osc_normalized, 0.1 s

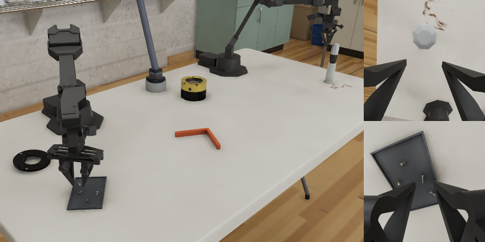R 459 -695 40, -1 1 -100, -82 -57 0, 30. L 478 707 199, 0 0 -100, 24 -97 0, 60. Camera 1310 -1138 703, -63 63 -45, 70 71 2

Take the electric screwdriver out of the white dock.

[0.000, 0.000, 0.000, 0.000, 0.000, 0.000, 0.10, 0.014, 0.004, -0.013, 0.000, 0.000, 0.000, -0.80]
